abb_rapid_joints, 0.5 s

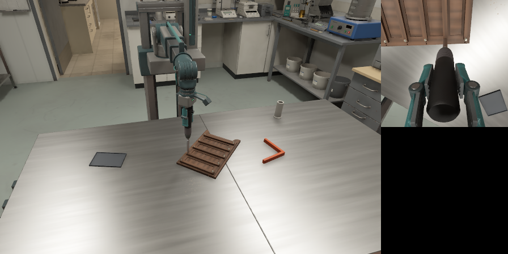R joints 3 91 101 101 0 -91 -49, 712 -30 199, 0 1 -100, 73 -68 0, 31. Torso joints 689. Base. Camera 1616 -243 773, -81 20 -55, 24 97 0
MoveAbsJ [2.7,90.6,101.5,101.5,0.2,-90.5,-49.4], vmax, fine, tool0;
g_MoveTo 31.2;
Set_torso [689.3];
Set_base [0.0,0.0,0.0];

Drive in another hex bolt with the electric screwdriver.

MoveAbsJ [2.6,90.3,101.6,101.6,0.1,-90.3,-49.4], vmax, fine, tool0;
g_MoveTo 0.0;
